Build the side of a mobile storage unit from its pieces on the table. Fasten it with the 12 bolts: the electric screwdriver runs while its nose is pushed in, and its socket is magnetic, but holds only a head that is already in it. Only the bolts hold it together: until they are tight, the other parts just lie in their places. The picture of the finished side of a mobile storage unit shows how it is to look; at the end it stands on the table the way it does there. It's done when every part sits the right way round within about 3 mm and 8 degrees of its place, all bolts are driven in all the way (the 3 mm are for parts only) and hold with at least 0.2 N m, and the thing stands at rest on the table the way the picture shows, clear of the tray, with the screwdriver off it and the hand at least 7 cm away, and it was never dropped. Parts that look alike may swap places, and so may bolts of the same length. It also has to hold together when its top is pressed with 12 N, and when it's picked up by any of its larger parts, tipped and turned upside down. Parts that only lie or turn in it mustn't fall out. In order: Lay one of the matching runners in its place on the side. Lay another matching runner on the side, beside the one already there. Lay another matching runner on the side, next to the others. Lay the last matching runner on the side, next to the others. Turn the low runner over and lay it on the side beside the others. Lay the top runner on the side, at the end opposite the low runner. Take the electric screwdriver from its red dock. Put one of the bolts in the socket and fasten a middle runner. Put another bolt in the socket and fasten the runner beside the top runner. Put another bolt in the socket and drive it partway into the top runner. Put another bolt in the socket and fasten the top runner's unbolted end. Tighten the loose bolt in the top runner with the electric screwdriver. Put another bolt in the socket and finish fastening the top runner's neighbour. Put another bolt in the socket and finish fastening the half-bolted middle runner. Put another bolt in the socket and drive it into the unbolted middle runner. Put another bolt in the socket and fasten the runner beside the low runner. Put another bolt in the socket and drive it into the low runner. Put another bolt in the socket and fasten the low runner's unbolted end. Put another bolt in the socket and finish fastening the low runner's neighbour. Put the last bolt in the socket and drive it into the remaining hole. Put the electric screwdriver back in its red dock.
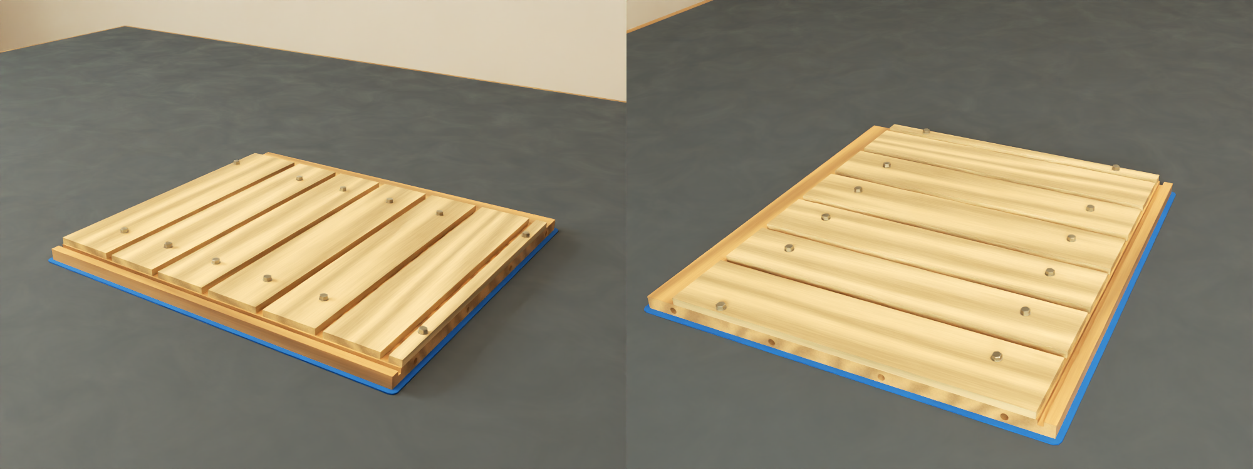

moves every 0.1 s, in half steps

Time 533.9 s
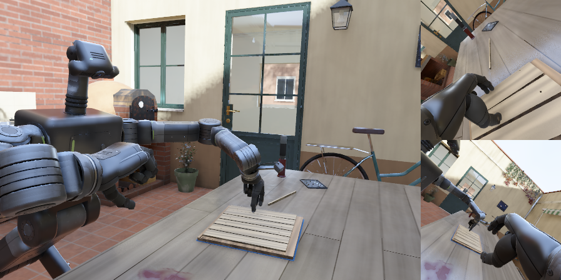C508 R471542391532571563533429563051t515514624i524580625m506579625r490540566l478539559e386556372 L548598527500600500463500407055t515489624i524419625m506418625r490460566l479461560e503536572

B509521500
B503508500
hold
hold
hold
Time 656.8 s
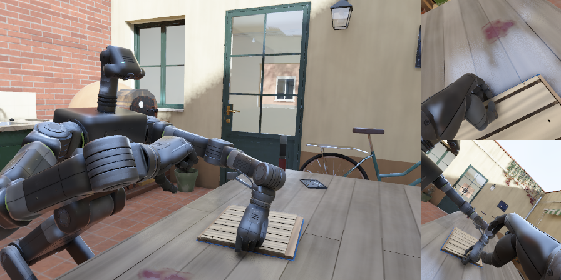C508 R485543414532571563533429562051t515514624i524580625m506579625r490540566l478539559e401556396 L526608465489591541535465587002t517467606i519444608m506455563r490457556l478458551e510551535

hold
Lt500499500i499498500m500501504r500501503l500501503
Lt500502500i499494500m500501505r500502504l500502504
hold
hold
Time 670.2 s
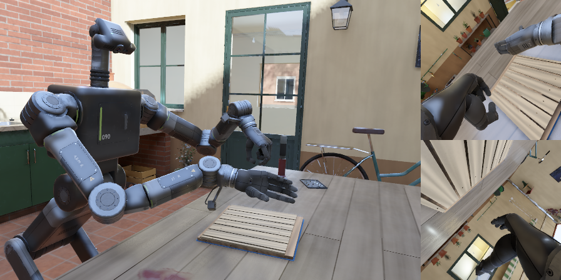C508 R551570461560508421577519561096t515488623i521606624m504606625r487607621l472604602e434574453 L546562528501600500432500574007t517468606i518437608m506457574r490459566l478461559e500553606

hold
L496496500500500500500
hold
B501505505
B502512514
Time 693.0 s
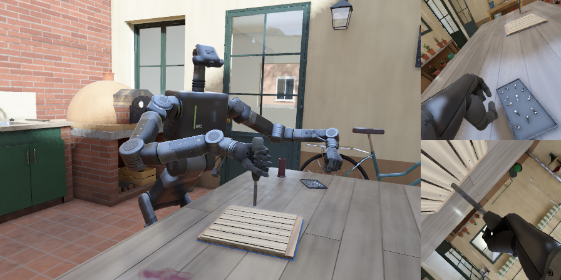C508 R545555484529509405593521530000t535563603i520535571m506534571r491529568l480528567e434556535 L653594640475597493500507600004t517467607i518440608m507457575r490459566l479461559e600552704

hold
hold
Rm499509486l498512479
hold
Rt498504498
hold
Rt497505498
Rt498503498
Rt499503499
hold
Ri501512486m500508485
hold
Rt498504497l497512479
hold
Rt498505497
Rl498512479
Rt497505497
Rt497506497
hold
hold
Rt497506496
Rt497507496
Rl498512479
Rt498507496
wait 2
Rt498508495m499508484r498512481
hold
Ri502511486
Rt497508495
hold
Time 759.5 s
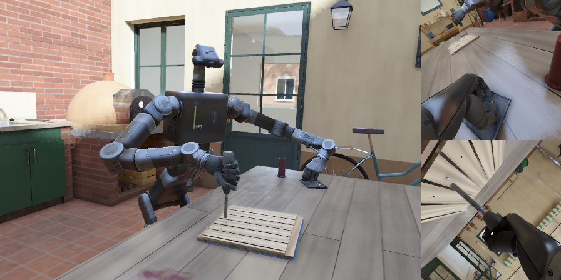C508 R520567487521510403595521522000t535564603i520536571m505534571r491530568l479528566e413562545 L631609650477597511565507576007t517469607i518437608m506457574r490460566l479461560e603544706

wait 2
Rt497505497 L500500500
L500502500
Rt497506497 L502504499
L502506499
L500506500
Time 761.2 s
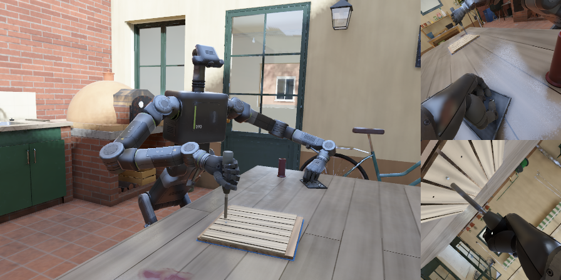C508 R520567487521510403595521522000t535565602i520536571m505534571r491530568l479528566e413562545 L632610650477597511565507576002t518466606i518440608m506457574r490460566l479461560e603545705

Rt497507496 L498500501i501505500
Li501505500
Lt500499500i501505500
Lt499498501i500505500
hold
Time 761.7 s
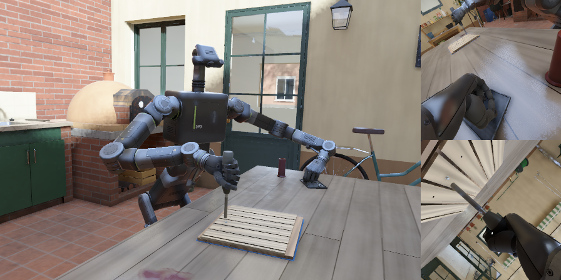C508 R520567487521510403595521522000t535565602i520536571m505534571r491530568l479528566e413562545 L632610650477597511565507576000t518463606i519447608m506457574r490460566l479461560e603545705

Lt500501500i500501499
Rt497508495 Lt500495497i501506496m500500498r500500498l500500498
Lt501491495i502510494m500500497r500500497l500500497
Rm500508486 Lt502488494i503512493m500500497l501500497
Lm500500497r500500497l501499497
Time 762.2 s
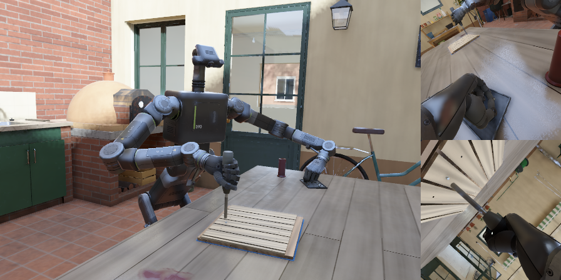C508 R520567487521510403595521522000t535565602i520536571m505534571r491530568l479528566e413562545 L632610650477597511565507576000t518462606i519449608m506456572r490460564l479461558e603545705

Lm500500497r500500497
Lm500500497l500500498
Lm500500497r500500497l500500498
Lm500500497l500500498
Ri503510485l498512481 Lm500500497r500499497l500499498
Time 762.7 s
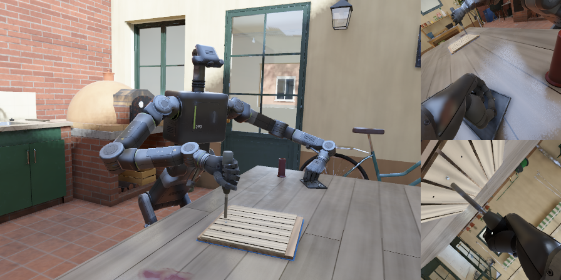C508 R520567487521510403595521522000t535565602i520536571m506534571r491530568l479528566e413562545 L632610650477597511565507576000t518462606i519449608m506456567r491460559l479460554e603545705

Rt498508494 Lm500500497l500499498
Rt498506496
Rt499502499i502510485 Lm500499498r499499499l500499499
Rt499501500 Lr499499499
R504492505504500500500t499501500 L497490499l500499499
R516482510508500498500 L496474497r500499499
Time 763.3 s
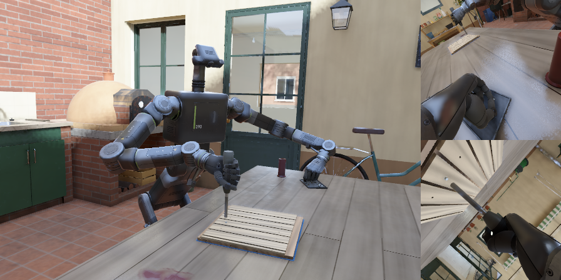C508 R521567487521511403595520523000t536563603i520536571m506534571r491530568l480528567e413562545 L631609650477597511565507576000t518462606i519449608m507455563r490458557l478458551e603545705

R534480519514502497500 L493462486504494503500
R550490529523504498500 L484464468509484509500i503511492r500498499
R562500537530504497500r498512482 L474472446517470516500
R567504537532502498500 L465480428524458522500
R567504537531502496500 L461482419528452526500
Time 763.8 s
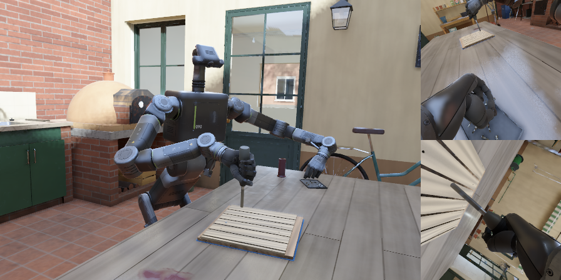C508 R534567494519529406596514523000t536563603i520536571m506534571r491530568l480528567e428565542 L626602640465592516548503588000t518462606i519449608m507455563r490457556l478458551e604545704

R567504537531504496500 L460480417527452527500
R568508538533504495500 L459480415527450527500
R568508540533504495500 L455482417528450526500
R567510541531504496500i501510485 L454482420528450526500
R568506545531502496500 L454482420528450526500e505506478
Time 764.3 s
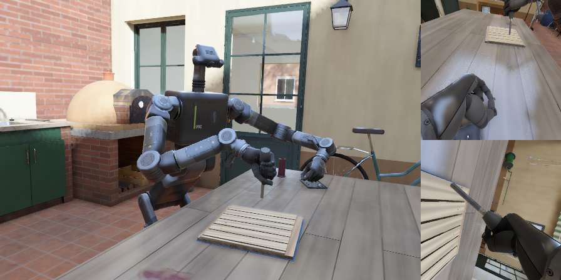C508 R555571506517555418598502522000t536563603i520536571m506534571r491530568l479528566e449568542 L613597616434574515503483599000t518462606i519449608m507455563r490457556l478458551e605549696

R566502544531502496500 L459482420528450526500
R565500542531504496500t498503498 L461482419528450526500
R564500540531504496500 L458482418528450526500
R565502542531504496500t497504498 L454484418528450526500
R565502542531502496500e565486515 L452484419528450526500
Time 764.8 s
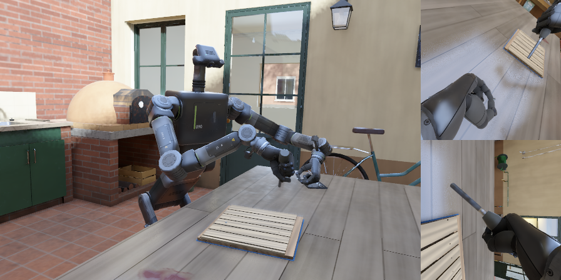C508 R573573517517575436598493518000t535563603i520536571m505534571r491530568l479528566e468568546 L602593594415553497469455584000t518461606i519449608m507455563r490457556l478458551e606552689

R565504542531502496500t497504498e556476506 L454486420528450526500
R561504539529504495500 L454484418528448526500
R551506537527504496500t497505497 L454484420528450526500t501489493
R538510537518502496500 L462484441521460521500
R524512535 L479490470
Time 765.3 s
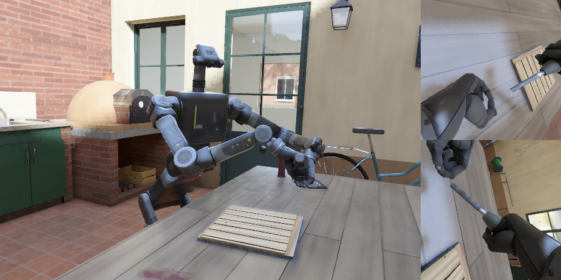C508 R587577528518586453598487513000t535564602i520536571m505534571r491530568l479528566e482564550 L592589574412538472453431555000t518462606i519449608m507455563r490457556l478458551e606554679

R512514534502500499500t498506497
R508514534
R501510526
R497504512t498506496
L498496501
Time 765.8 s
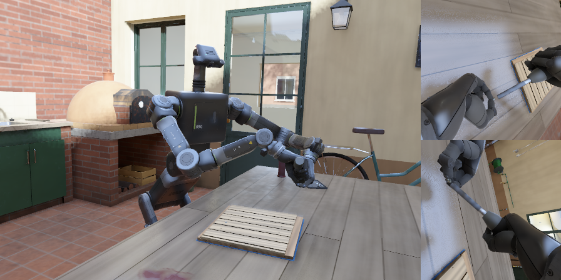C508 R589580534518586453598487513000t535564603i519536571m505534571r491530568l479528566e483567554 L592589574412538472453431554000t518462606i519449608m507455563r490457556l478458551e606554679

Rr499512482
Rt498507496
Ri502510485 Li503511491
hold
Rt497507496m500509487
hold
Rt497507495
hold
hold
Rm500508486
Rl498512480
hold
hold
Lt501489494
hold
hold
Rt497507496
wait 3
Rt497508495
hold
Li503512491
hold
Rt498508495l499513481
hold
R500496504
R501496511l498512481
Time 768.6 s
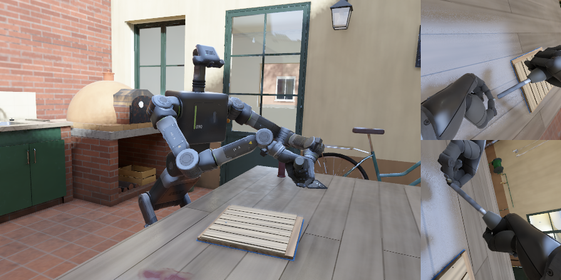C508 R589580534518586453598487513000t535565602i520536571m506534571r491530568l480528566e483567554 L592589574412538472453431554000t518462606i519449608m507455563r490457556l478458551e606554679

R501496511i503510485
hold
Rt498507495
Rt499502499
Rt499501500
Rt499501500i502510485
R497496504
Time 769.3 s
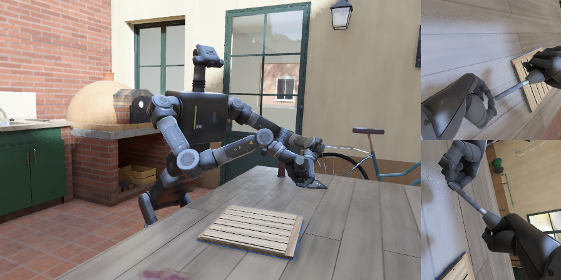C508 R589581535518586453598487513000t536563603i520536571m506534571r491530568l480528566e484567554 L592589574412538472453431554000t518462606i519449608m507455563r490457556l478458551e606554679

R499500507
R499502512m499508485
R498504510
R498504510i501510485l498512481
R498504510
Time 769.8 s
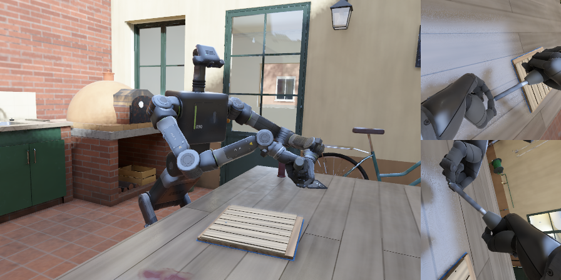C508 R589582536518586453598487513000t536563603i520536571m505534571r491530567l479528566e484568555 L592589575412538472453430554000t517461606i519449608m507455563r490457556l478458551e606554679

R498502510
Rt498503498
hold
R498500510t497504498
R498502510t497504498m500508486
R498504510
R498504510t497504497
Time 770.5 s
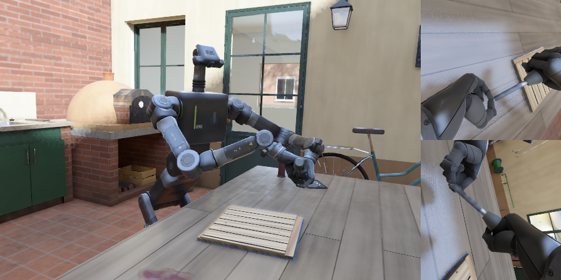C508 R590582537518587454598486513000t535564603i520536571m505534571r491530567l479528566e484568555 L592590575412538472453430554000t517461606i519449608m507455563r490457556l478458551e606554680

Rt497505497
R498502510 L496492495500500500500
R498504510t498505497
R499504512
hold
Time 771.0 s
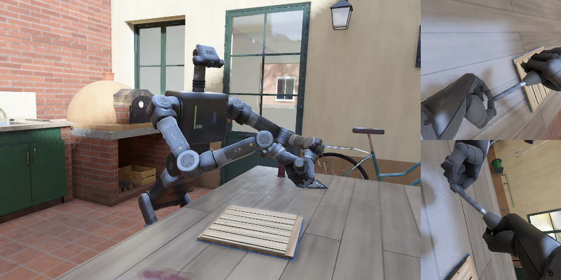C508 R590583537518587454598486513000t535564602i520536571m505534571r491530568l479528566e484569556 L592590575412538472453430554000t517461606i519449608m507455563r490457556l478458551e606554679

R498498505t498506497i502510484
R496492497
R495488494
R496488495t498505497m501508486
R496490497t499502499
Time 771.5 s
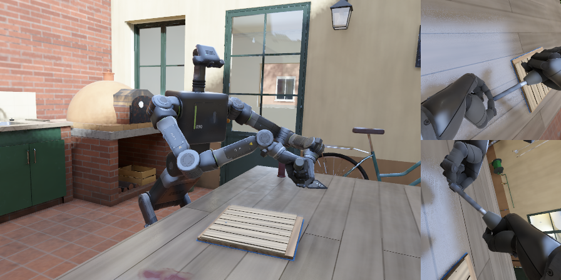C508 R589582536518587454598487513000t535564603i520536571m505534571r491530567l479528566e484568555 L592589574412538472453430554000t517461606i519449608m507455563r490457556l478458551e606554679

hold
R496494500t499502499
Rm500508486
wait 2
R497494499500498500500
Rt498503498
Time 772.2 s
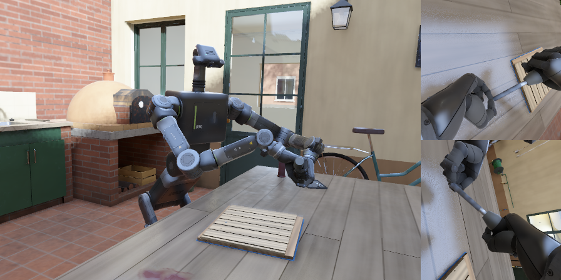C508 R589581536518586453598487513000t536563603i520536571m506534571r491530567l480528566e484568555 L592589574412538472453430554000t517461606i519449608m507455563r490457556l478458551e606554679

hold
Rt499502499m499508486
hold
R496496502
Rt498503498
hold
Rt498504498
Rt498503499
Rt499502499 L498498501t501491496i502510493
R497494499 Lt501497498i501504497
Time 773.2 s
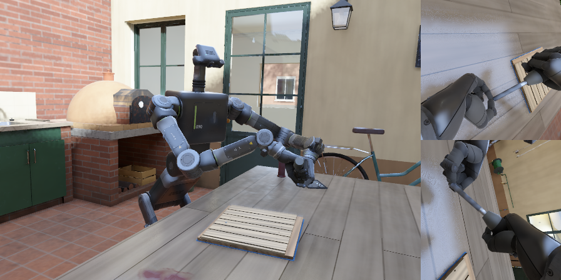C508 R589581536518586452598487513000t536563603i520536570m505534571r491530567l479528566e484568555 L592589574412538472453430554000t518461606i519449608m507455563r490457556l478458551e606554679

R496492497m500508486 Lt500501500i500499500
R495490494t498503499
R493488490 Lt499502500i499498500
R494486487t498504498 Lt500503500i500497500
R492482484i501510485l498512482 L499498503t500502500i499495500m500500502r500501502l500501501
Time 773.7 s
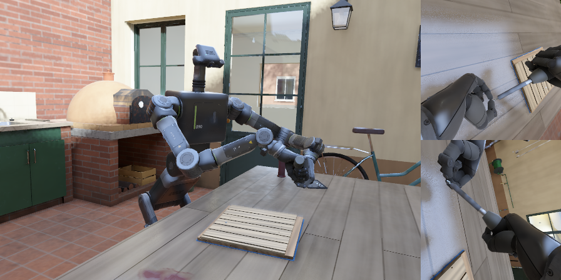C508 R589579533518586452598487514000t536563603i520536570m505534571r491530567l479528566e483567554 L592589574412538472453430554000t518464606i519446608m507455563r490457556l478458551e606554679

R478480473496500500500t497505497 L507504523502496495500t500507500i499491500m500501505r500504504l501503503
R461478461489498501500 L520512550505492491500t500507501i499491500m500502507r500501505l500502505
R440478449479498503500t497505497 L532512576509486482500t500504500m500501506r500501503e507462574
R425478441473498504500 L538510588514480473500m500500506r500499504l500500502
R421480438469496504500t498505497 L541506594517476467500t500499500l500500502
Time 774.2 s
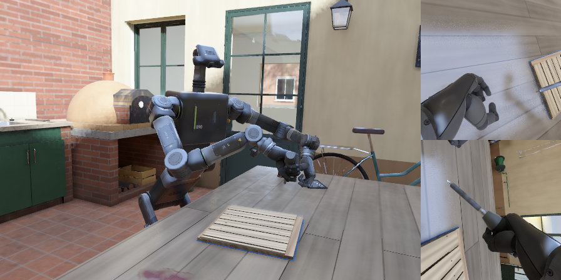C508 R575574520517577439598492517000t535564602i519536571m505534571r491530567l479528566e473567547 L600593590423553466436435542008t518470606i518437608m507457572r490459562l478461556e607547693

R425480441469496504500t498506497 L538506593517476467500r500499503
R425484445470496506500 L542506591517476467500r500500502
R423486451470496506500 L542508586517476467500m500500501l501500502
R417486447469496504500t498506496i502510485 L545508587517474467500r500501501
R412486443469496504500 L544506585516476468500r500501501
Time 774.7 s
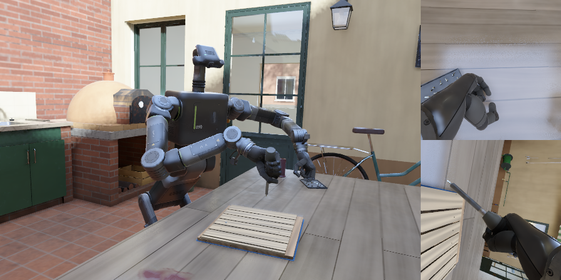C508 R558571507518559422597500522000t535564603i519536571m505534571r491530567l479528566e453566540 L612596611448576461415451518008t518469607i518437608m507457574r490459565l479461558e604531712

R409486437469498504500e404480485 L541506589517476467500l500500501
R414486437469498504500t497507496 L539506590517476467500r500501501
R417486438469496504500 L542508591517474467500
R417486438469496504500l498512481 L543512588517474467500
R419484439469496504500 L544512585517476467500
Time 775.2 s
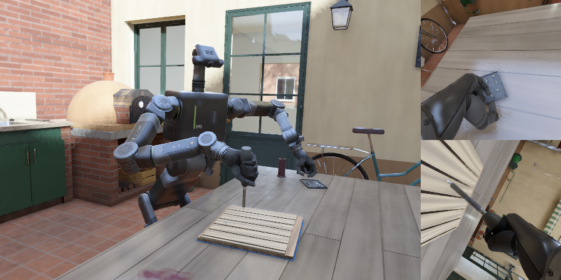C508 R535567490519534408597511524000t535565602i520536571m505534571r491530567l479528566e428560538 L625599635482592466403478492008t518469607i518437608m507457574r490460566l479461559e600518721

R421486438469496504500t497507495 L545514587517476467500
R426490443469496504500 L546514591517474467500
R433498453471498505500 L543514588516476468500
R453510472482498504500 L528508558510484480500
R471520485494500501500 L512502525
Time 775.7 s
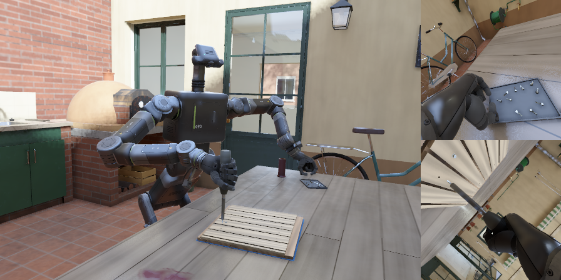C508 R517566477521510403595521523000t534565602i520536571m505534570r491530567l479528566e412555542 L637603657513597478404507471008t518469607i518437608m507457574r490460566l479461559e598513724

R487518495
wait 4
Rt498507496
hold
hold
hold
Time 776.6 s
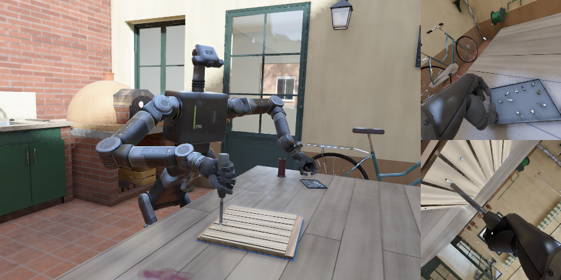C508 R516567476521510403595521522000t535565602i520536571m505534570r491530567l479528566e411557543 L637603657513597478405507471008t518469607i518437608m507457574r490460566l479461559e598513724

hold
Rt498508495i502510484
Rr498512483
hold
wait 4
R500498500
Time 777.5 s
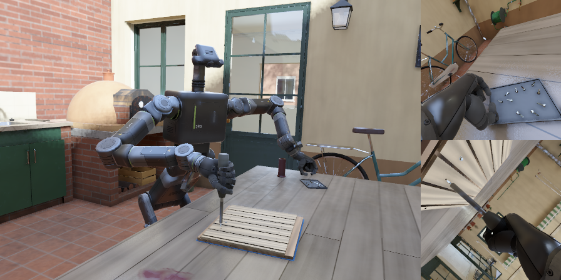C508 R516567476521510403595521522000t535565602i520536571m505534570r491530567l479528566e411557543 L637603657513597478405507471008t518469607i518437608m507457574r490460566l479461559e598513724

R502502499t497507494
R504506498
R502508499
R500508500t498507496i503509484
R498506501
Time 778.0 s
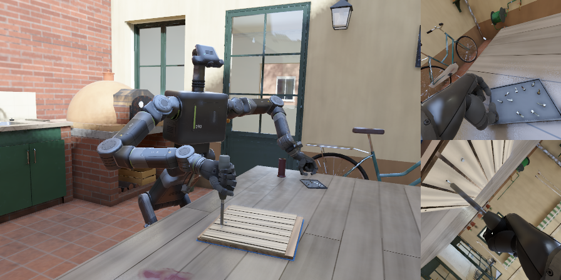C508 R517569476521510403595521522000t535566601i520536571m505534570r491530567l479528566e411558543 L637603657513597478405507471008t518469607i518437608m507457574r490460566l479461559e598513724

R498498501
Rt499502499
Rt499500500
hold
Rr499513483
Ri502510484
hold
R498498496
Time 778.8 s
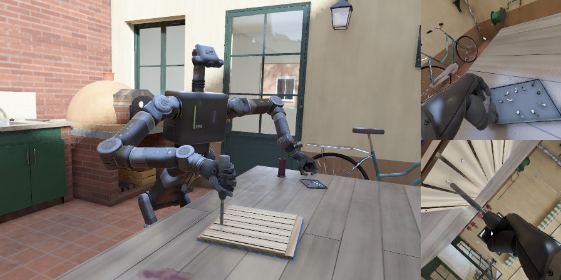C508 R517569476521510403595521522000t536563602i520536570m505534570r491530567l479528566e411558543 L637603657513597478405507471008t518469607i518437608m507457574r490460566l479461559e598513724

R496500495i501510484
R496500495
R496500495
R501500497
R503502501t498503499
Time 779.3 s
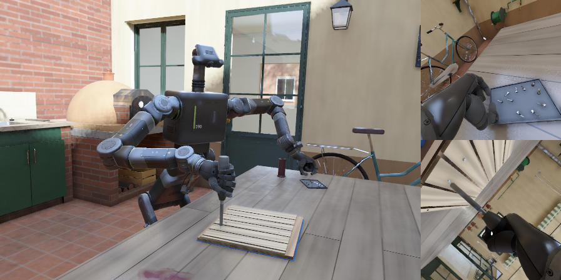C508 R516569475521510403595520522000t536563602i520536570m505534570r491530567l479528566e411558543 L637603657513597478405507471008t518469607i518437608m507457574r490460566l479461559e598513724

R502502504
R497502504t498504499i502510485
R496500500t498504498
R495500498
R498502496t498503498
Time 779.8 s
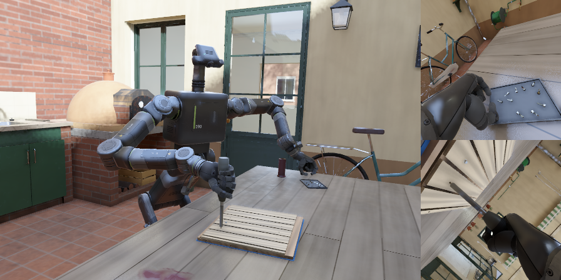C508 R516570476521510403595520522000t536563603i520536570m505534570r491530567l479528566e411558544 L637603657513597478405507471008t518469607i518437608m507457574r490460566l479461559e598513724

R500502496t499502499
R501504497i501510485l499512481
R500504500m500509487
hold
Rt498503498l498512481
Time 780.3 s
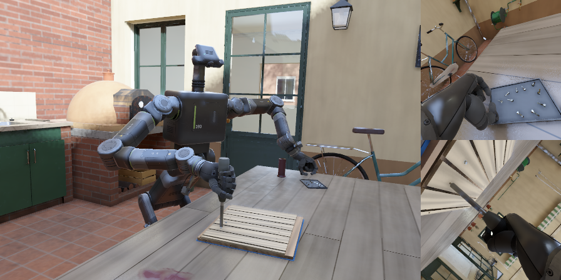C508 R517571476521511403595520522000t536563603i520536570m505534570r491530567l480529566e412558544 L637603657513597478405507471008t518469607i518437608m507457574r490460566l479461559e598513724

hold
Rt498504498
Rt498504498
hold
R499506498t498505498
R499508498t498505497i502510485
hold
R499508498t497505497r498512483
Rt497505497
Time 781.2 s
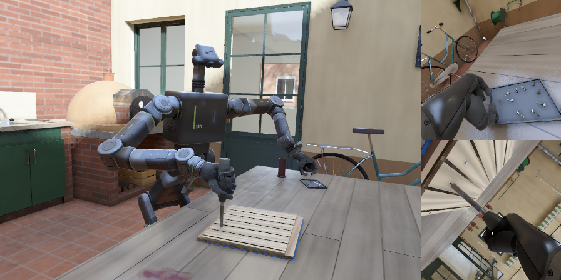C508 R517571476521511403595520522000t535564602i520536570m505534571r491530567l479528566e412558544 L637603657513597478405507471008t518469607i518437608m507457574r490460566l479461559e598513724

R499508498
R499508498t497506496
Rt499503499
R499510498t500501499
hold
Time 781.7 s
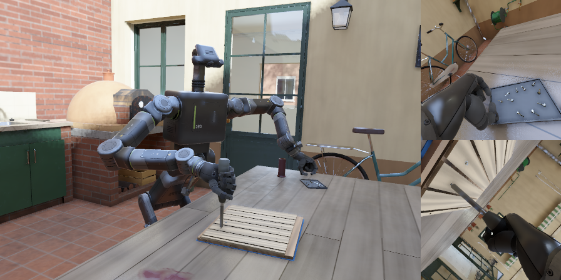C508 R517572476521511403595520523000t535564603i520536570m505534571r491530567l479528566e412558544 L637603657513597478405507471008t518469607i518437608m507457574r490460566l479461559e598513724

Rt499502499
Rt498503499
R499510498t498504498
hold
hold
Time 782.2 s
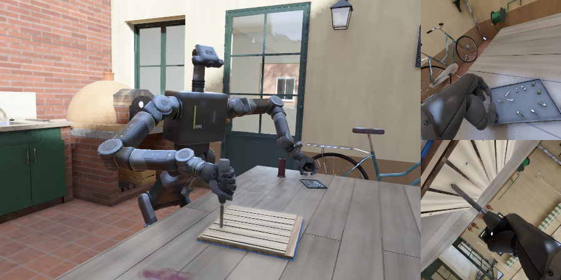C508 R517572476521511403595520523000t535563603i520536570m505534571r491530567l479528566e412559544 L637603657513597478405507471008t518469607i518437608m507457574r490460566l479461559e598513724

Rt498505497
Rm500508486
R499510498l498512481
Rt497505497
Rr499513483
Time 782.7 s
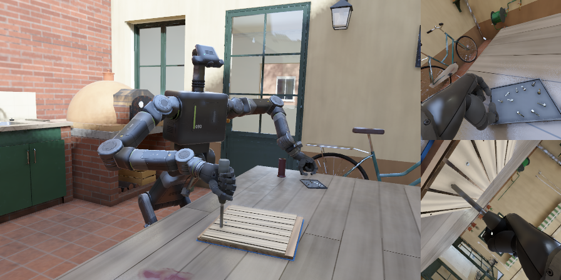C508 R517572476521511403595520523000t535564602i520536570m505534570r491530567l479528566e412559544 L637603657513597478405507471008t518469607i518437608m507457574r490460566l479461559e598513724

Rt497506497
hold
Rt499503499
R499510498
Rt499503498
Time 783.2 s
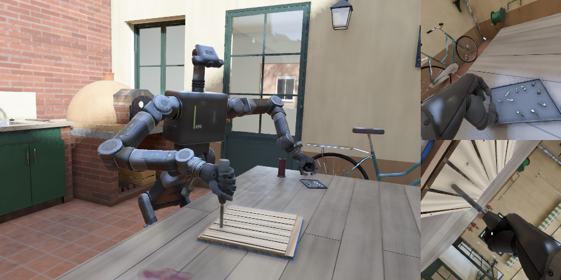C508 R517572475521511403595520523000t535564603i520536570m505534570r491530567l479528566e412559544 L637603657513597478405507471008t518469607i518437608m507457574r490460566l479461559e598513724

hold
Rt498504497
hold
R499510498t498505497
hold
